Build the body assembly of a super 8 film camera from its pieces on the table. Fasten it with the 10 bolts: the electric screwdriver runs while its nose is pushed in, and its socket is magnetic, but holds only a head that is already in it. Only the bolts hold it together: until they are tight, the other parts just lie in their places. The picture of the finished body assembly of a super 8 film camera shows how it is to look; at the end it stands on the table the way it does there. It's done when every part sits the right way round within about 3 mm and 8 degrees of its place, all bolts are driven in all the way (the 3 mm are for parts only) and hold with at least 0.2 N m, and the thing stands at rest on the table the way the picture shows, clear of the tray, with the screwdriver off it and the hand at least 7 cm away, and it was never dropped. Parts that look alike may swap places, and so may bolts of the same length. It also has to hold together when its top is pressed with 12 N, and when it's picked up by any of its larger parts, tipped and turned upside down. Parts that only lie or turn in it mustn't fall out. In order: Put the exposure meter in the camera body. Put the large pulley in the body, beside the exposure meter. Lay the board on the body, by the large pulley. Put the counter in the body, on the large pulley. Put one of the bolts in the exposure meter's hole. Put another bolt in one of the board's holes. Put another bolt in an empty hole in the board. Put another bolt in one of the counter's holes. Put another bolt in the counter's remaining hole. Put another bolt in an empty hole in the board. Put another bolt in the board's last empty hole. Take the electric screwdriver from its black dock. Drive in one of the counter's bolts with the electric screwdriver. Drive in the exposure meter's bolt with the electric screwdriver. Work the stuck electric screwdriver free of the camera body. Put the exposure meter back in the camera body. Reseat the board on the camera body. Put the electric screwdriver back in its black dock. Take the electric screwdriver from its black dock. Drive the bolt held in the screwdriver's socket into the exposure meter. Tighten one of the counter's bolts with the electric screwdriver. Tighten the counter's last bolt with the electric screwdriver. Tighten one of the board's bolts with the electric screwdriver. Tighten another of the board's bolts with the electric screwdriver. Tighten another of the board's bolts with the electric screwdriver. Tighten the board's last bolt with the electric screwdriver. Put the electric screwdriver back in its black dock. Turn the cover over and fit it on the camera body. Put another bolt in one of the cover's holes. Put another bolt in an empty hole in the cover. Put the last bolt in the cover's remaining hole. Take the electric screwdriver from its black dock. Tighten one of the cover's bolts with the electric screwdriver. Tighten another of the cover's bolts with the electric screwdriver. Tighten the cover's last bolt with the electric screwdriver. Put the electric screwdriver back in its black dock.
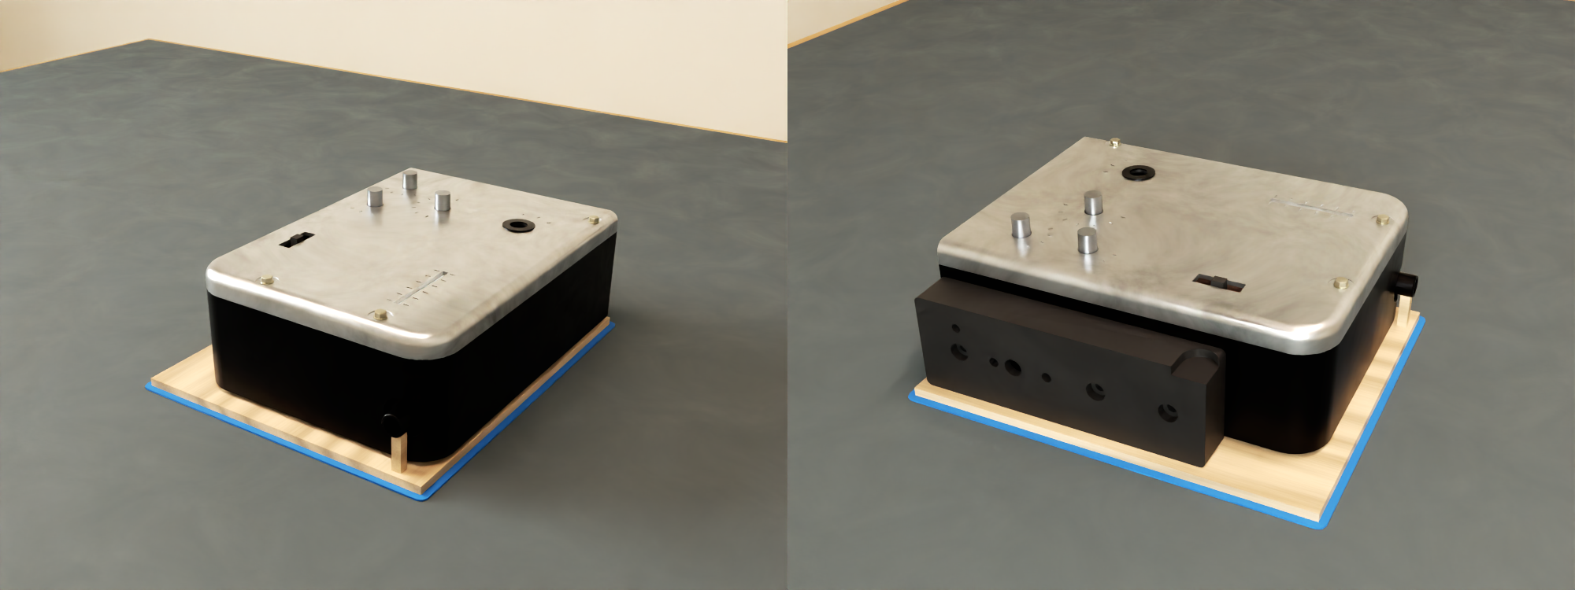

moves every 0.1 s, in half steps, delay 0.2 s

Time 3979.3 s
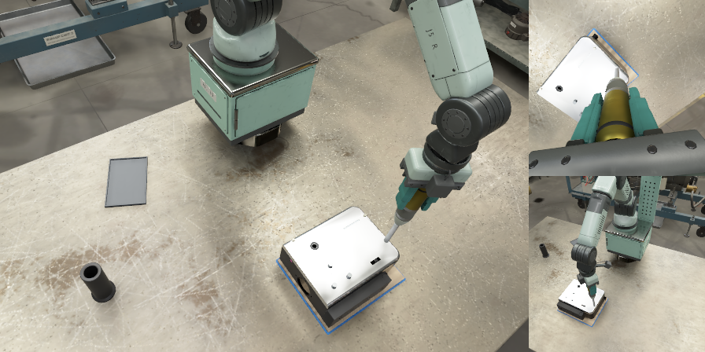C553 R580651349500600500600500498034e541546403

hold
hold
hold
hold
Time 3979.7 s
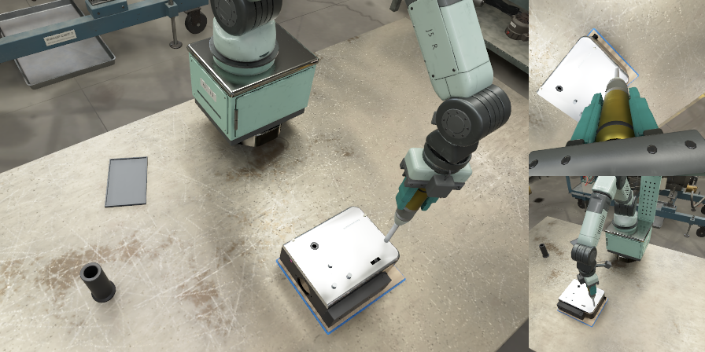C553 R580651349500600500600500498034e541546403

hold
hold
hold
hold
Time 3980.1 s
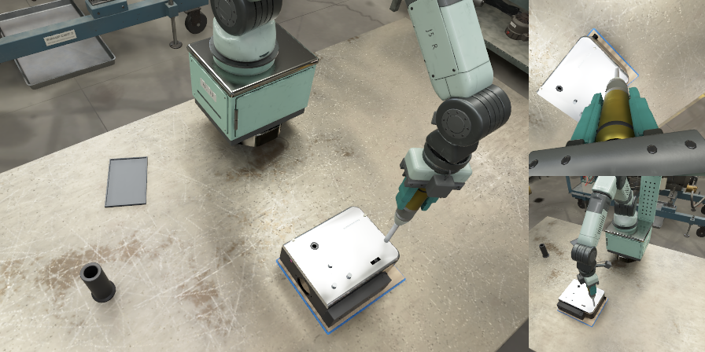C553 R580651349500600500600500498034e541546403

hold
hold
hold
hold
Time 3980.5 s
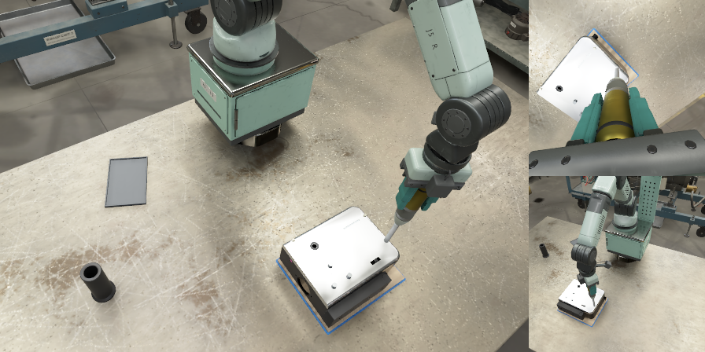C553 R580651349500600500600500498034e541546403

hold
hold
hold
hold
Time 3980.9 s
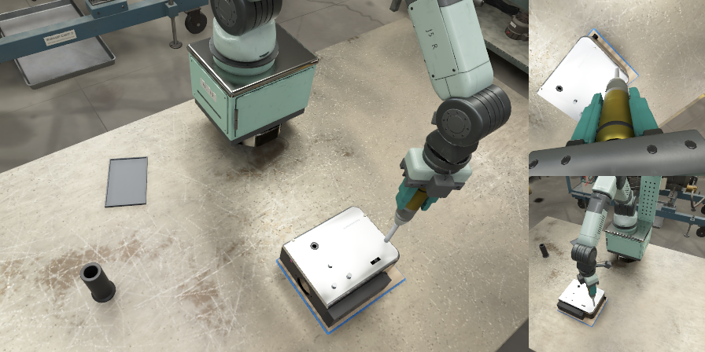C553 R580651349500600500600500498034e541546403

hold
hold
hold
hold
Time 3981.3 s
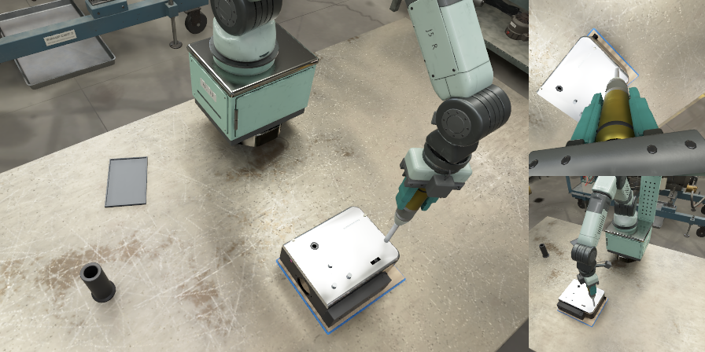C553 R580651349500600500600500498034e541546403

hold
hold
hold
hold
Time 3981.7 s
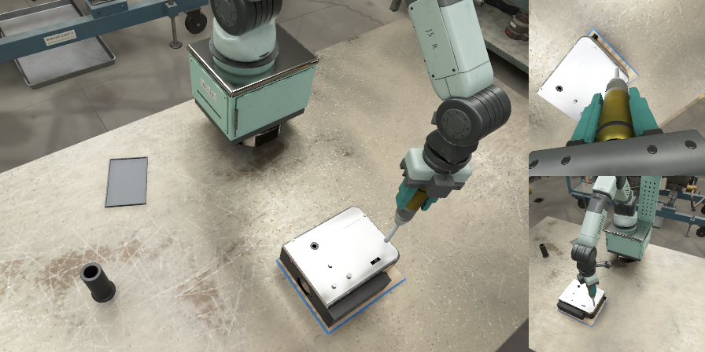C553 R580651349500600500600500498034e541546403

hold
hold
hold
hold
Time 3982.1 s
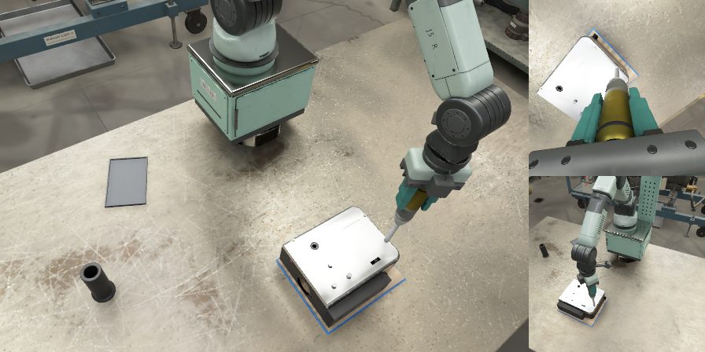C553 R580651349500600500600500498034e541546403

hold
hold
hold
hold
hold
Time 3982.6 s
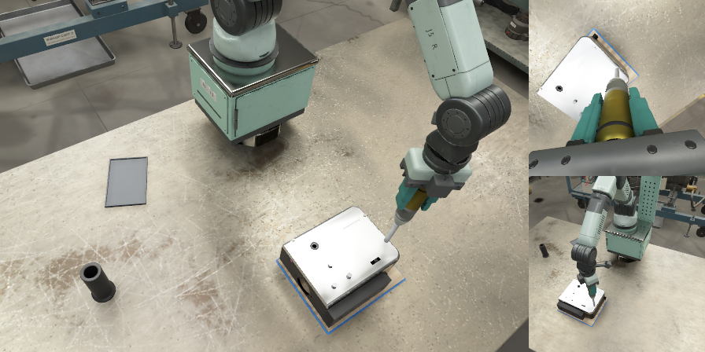C553 R580651349500600500600500498034e541546403

R501504502
R501498502
R498496501
R498496501
